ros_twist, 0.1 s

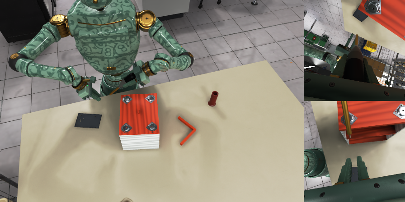R 462 -43 238, 0 48 -87, 100 8 5, 14. L 464 111 354, 7 -87 -49, 97 18 -19, 36. Base. Camera 1204 206 1219, -58 3 -82, 7 100 -2

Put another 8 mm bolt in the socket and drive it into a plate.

right_twist: {linear: {x: 0.001, y: -0.152, z: -0.174}, angular: {x: -0.54, y: -0.38, z: 0.92}}
right_gripper: {position: 0.014}
left_twist: {linear: {x: -0.006, y: 0.023, z: 0.021}, angular: {x: 0.90, y: -0.02, z: 0.00}}
left_gripper: {position: 0.026}
cmd_vel: {linear: {x: 0.000, y: 0.000}, angular: {z: 0.00}}
